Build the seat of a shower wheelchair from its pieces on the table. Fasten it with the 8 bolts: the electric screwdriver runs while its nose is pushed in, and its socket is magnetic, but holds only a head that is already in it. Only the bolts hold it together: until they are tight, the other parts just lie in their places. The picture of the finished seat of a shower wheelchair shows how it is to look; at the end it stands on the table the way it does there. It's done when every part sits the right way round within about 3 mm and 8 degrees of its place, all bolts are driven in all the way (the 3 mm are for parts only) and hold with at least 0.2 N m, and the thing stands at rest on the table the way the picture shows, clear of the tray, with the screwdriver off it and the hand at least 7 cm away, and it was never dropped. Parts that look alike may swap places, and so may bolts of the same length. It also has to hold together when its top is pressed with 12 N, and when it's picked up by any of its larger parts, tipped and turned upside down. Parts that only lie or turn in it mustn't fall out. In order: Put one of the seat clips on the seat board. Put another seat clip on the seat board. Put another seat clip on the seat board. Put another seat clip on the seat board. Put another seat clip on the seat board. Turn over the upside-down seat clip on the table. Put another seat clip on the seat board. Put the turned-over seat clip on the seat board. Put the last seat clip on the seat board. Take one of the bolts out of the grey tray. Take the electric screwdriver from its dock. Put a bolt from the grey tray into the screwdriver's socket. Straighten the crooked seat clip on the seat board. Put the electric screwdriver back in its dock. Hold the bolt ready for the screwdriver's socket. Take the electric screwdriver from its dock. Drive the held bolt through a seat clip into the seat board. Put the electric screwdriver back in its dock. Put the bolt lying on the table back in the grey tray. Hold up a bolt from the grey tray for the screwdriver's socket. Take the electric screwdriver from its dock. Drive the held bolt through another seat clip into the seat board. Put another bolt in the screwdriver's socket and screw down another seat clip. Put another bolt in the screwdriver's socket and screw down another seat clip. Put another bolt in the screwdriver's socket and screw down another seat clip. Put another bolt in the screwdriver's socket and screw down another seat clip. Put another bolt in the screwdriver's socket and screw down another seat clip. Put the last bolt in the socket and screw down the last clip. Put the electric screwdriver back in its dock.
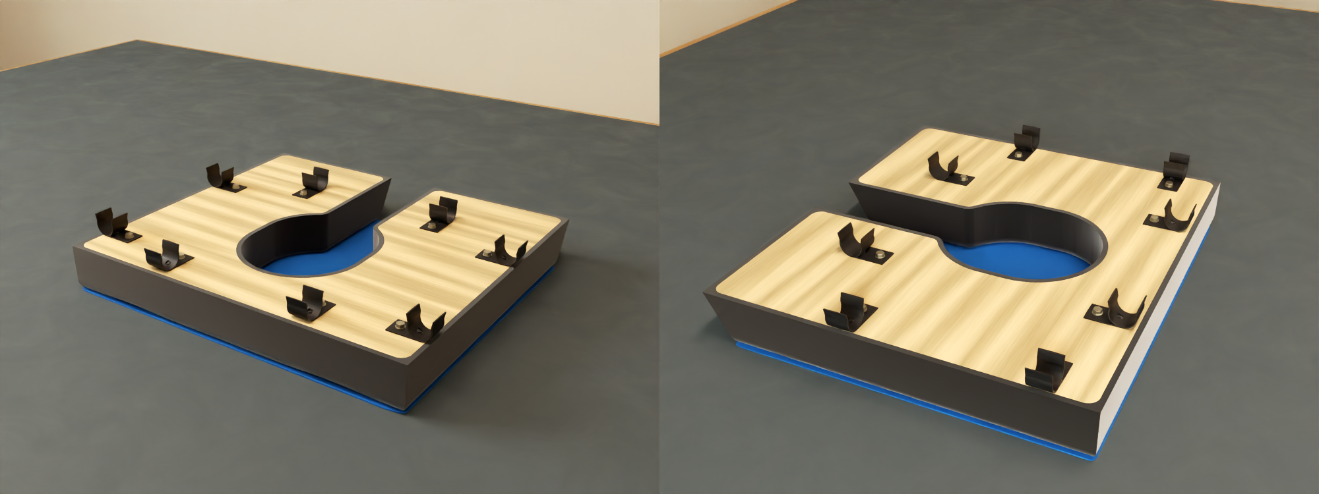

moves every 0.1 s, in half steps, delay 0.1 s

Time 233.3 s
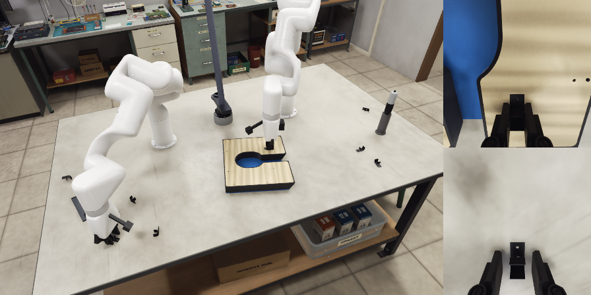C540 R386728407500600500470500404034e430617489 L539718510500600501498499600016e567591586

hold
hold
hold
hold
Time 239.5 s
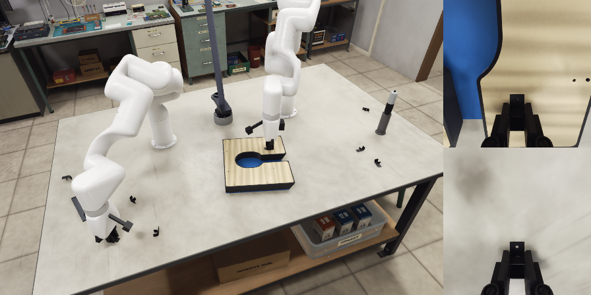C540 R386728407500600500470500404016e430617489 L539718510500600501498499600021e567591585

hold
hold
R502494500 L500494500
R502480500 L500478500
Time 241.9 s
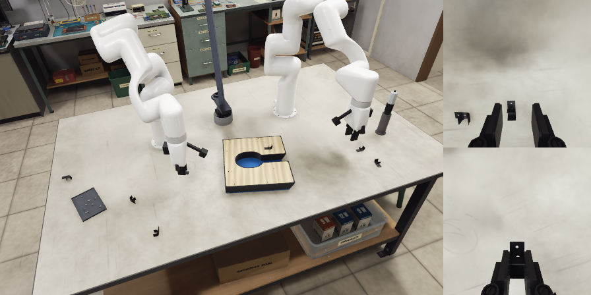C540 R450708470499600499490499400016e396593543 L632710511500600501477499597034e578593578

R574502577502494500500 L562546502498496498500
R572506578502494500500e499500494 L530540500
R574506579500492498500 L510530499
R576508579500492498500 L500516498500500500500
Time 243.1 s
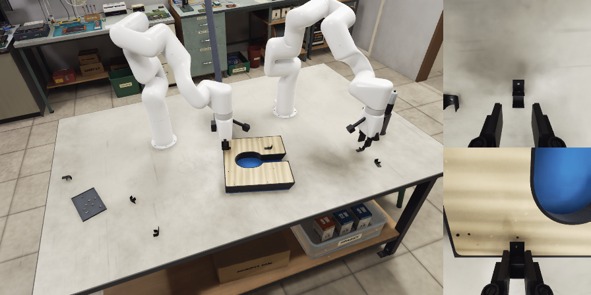C540 R490716510499600500503500400016e414591539 L644720511500600500474500597034e579597566

hold
hold
hold
hold
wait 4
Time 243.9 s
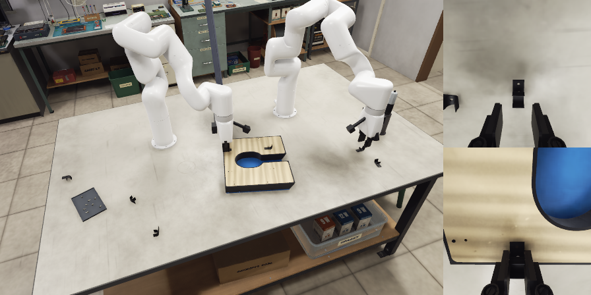C540 R490717509500600500503500400016e414591539 L644720511500600500474500597034e579597566

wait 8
R500502500502500502500
R500504500
R500506498
R500508498
R500506498
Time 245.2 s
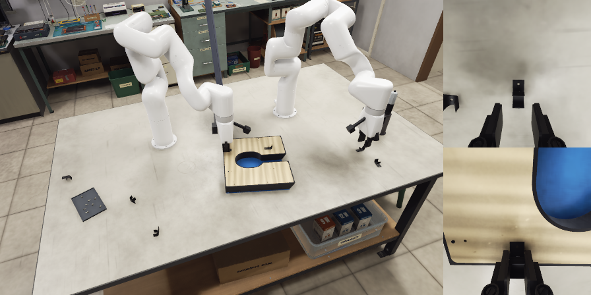C540 R490718509499600501503501400016e416591539 L644720511500600500474500597034e579597566

R500506500
R500506498
R498506498
hold
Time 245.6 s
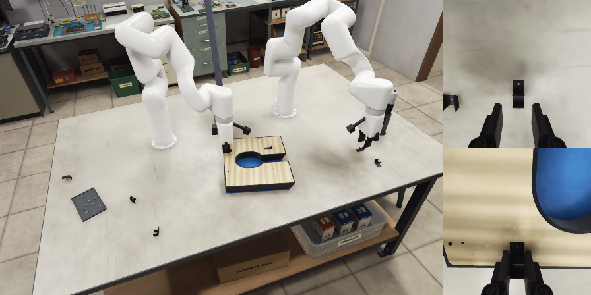C540 R490718509499600501503501400016e416591539 L644720511500600500474500597034e579597566

hold
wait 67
L498506500
L496518499
L496528501502500500500
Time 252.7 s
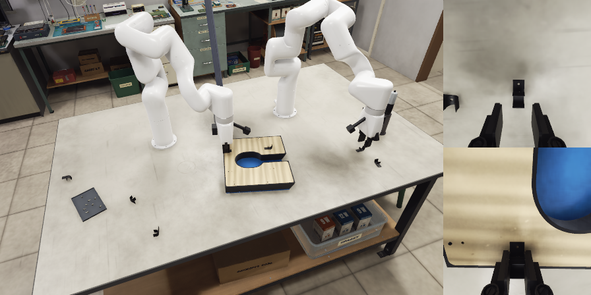C540 R490718509499600501503501400016e416591539 L643720511500600500474500597034e579597565

L498530502
L500528500
L498528502
L499520504
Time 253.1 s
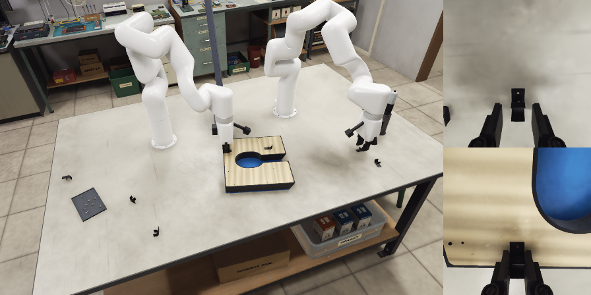C540 R490718509499600501503501400016e416591539 L643726511500600501474499597034e580600561

hold
hold
hold
L498500500500500500475
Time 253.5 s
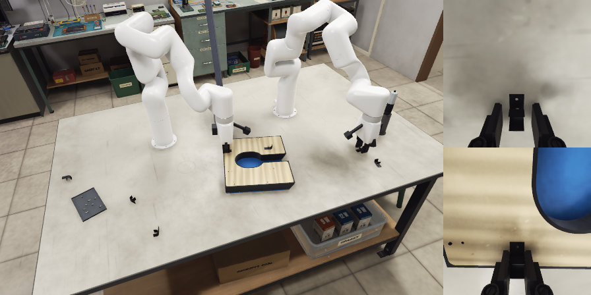C540 R490718509499600501503501400016e416591539 L643728512500600501474499597034e580600560

hold
hold
hold
hold
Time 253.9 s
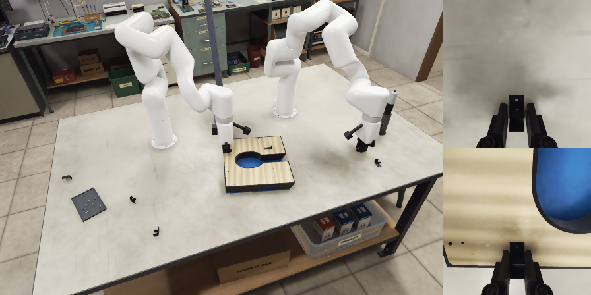C540 R490718509499600501503501400016e416591539 L643728511500600501474499597016e580600560

hold
hold
hold
hold
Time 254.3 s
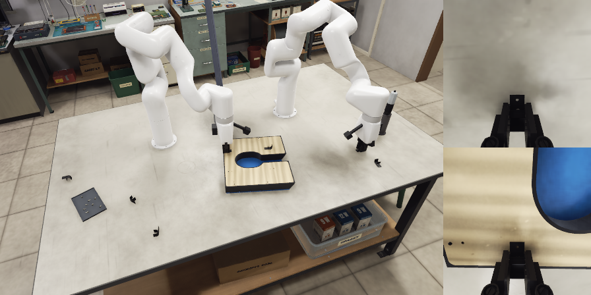C540 R490718509499600501503501400016e416591539 L643728512500600501474499597016e580600560

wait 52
R498506498500500500515
R498506498500500500509
hold
hold
hold
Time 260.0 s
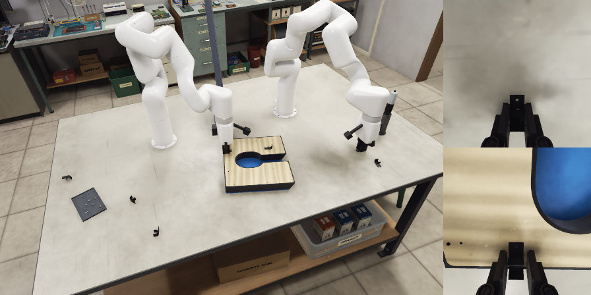C540 R490719509499600501503501400024e417591539 L643728511500600501474499597016e580600560

hold
R500500500
R500488500 L498486500
R500470498500502502500 L494470499
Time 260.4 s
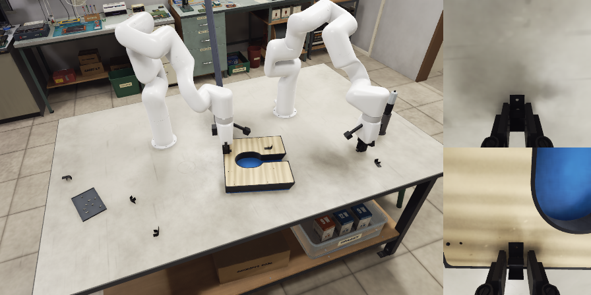C540 R490718509499600501503501400025e416591539 L642728512500600501474499597016e580600561

R494452485500510502500 L472450498500490500500
R482446471499524506515 L443442502502478500500
R464460451501540508500 L421440505500470500500
R454476439503552510500 L409444516500466500500
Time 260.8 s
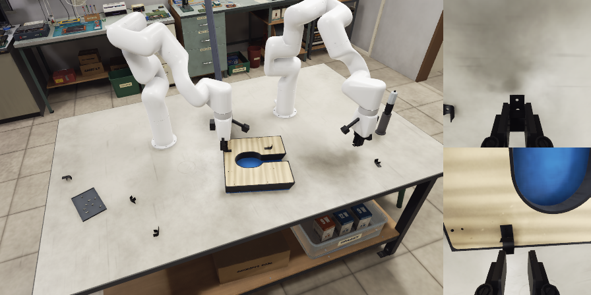C540 R487709503496600501488500401030e408591540 L633716512500600500462500593016e577593576

R445492430504560513500 L399456519500464500500
R451494429504560513500 L395464516500464500500
R449498429506562513500 L389476515502464502500
R449498429507560511500 L389482513502464502500e508504574
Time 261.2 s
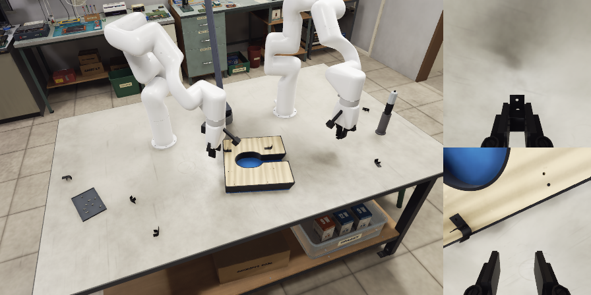C540 R476707489490599507448501415040e410591539 L612709515500600500440500580016e579591599

R447500430507560509500 L391488513502464502500
R444502434507560509500 L393490512500464500500
R444500434509562509500 L391496512500464500500
R448500434509560507500 L393500512500466502500
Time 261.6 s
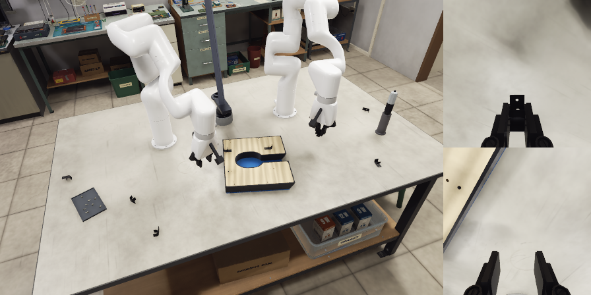C540 R465707476488598518417500444040e416591536 L590707518500600500422500562016e580592609

R447500430511560506500 L387502515500464502500
R451498431512560504500 L387500515500464502500
R453498433512560504500 L389502513500466500500
R452500435512560502500 L395502512500466502500
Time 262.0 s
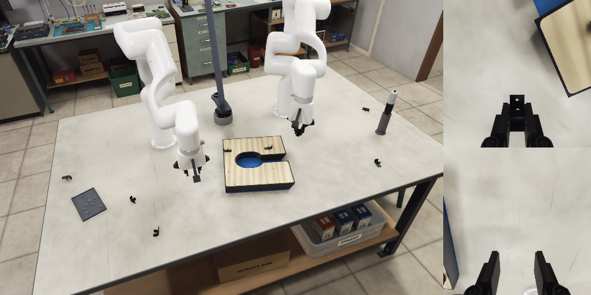C540 R455707462496596529401500484040e424593529 L567707521500600500409500541016e579593612

R450502437512560500500e548520456 L393506516500464502500
R453502433512560500500 L395508516500464502500
R453498431510560497500 L395512518500464500500
R449498432511560495500 L398516521500466502500
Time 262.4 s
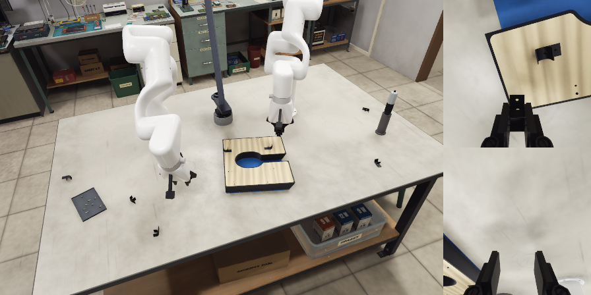C540 R445707449510593536404500527040e433597519 L546709524500600499401500517016e576592609

R445500430511562495500 L404524525500468502500
R451506431511560493500 L420530521500472502500
R449510430509560493500 L448532513500484502500
R449510430509560491500 L477530505500494502500
